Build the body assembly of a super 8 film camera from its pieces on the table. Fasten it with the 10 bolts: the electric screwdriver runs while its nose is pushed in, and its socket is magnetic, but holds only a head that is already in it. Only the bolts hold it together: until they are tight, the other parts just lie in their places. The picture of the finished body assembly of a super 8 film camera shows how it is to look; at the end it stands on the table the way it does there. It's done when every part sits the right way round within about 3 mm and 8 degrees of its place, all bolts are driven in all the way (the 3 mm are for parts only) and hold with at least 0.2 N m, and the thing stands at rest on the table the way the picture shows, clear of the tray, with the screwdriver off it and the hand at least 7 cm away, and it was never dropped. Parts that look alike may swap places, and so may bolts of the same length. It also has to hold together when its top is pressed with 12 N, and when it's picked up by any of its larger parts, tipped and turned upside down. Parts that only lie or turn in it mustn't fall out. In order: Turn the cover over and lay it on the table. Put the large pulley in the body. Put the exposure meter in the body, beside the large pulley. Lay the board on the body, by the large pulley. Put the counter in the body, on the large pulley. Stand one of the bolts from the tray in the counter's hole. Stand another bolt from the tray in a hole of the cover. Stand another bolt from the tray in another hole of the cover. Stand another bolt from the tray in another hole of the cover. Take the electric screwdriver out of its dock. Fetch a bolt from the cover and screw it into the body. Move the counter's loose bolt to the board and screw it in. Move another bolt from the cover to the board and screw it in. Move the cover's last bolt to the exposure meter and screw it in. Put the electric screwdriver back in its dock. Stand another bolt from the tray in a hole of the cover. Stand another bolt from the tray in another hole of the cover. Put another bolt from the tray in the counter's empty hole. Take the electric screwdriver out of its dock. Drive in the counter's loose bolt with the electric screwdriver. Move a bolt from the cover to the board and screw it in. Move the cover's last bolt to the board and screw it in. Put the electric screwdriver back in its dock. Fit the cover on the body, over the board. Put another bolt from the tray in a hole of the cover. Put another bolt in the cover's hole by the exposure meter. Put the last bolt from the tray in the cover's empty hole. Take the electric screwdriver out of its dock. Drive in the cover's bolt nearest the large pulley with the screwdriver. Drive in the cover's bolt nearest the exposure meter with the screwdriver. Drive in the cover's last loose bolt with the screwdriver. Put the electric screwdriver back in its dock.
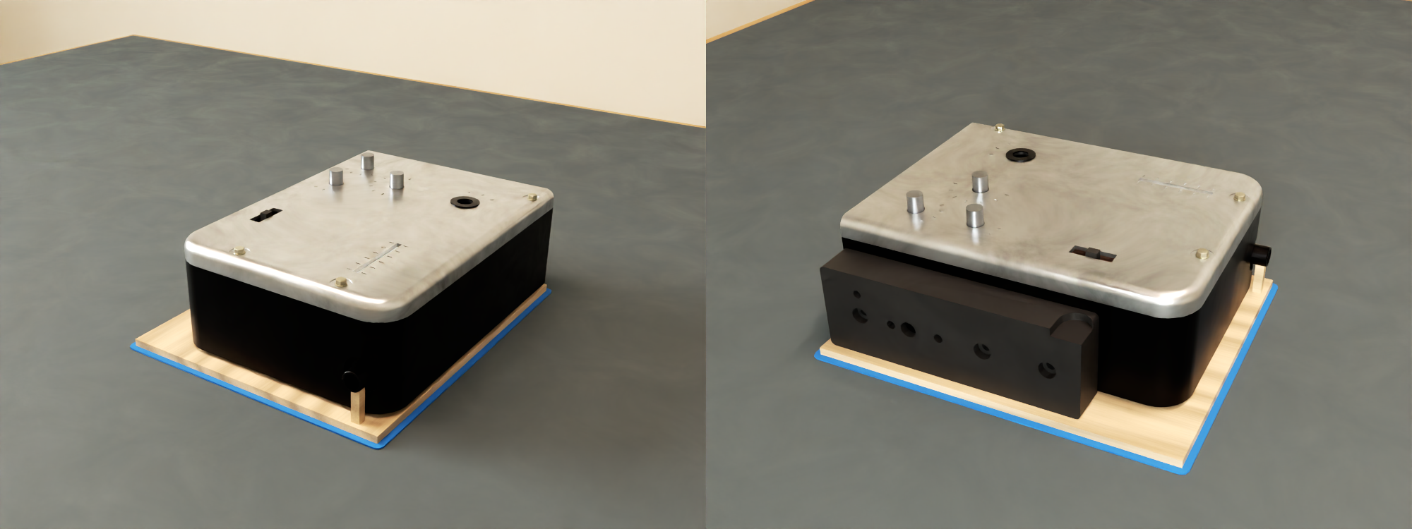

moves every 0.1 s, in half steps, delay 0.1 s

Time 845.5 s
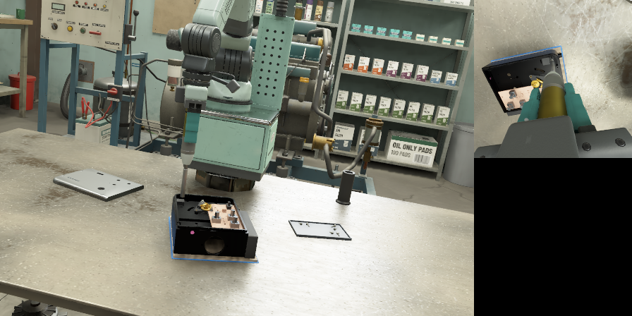C515 R485570542500600500486500599034e503452595

R535448493500482500500
R554454490500472500500
R574464490500460500500
R590472492500452500500
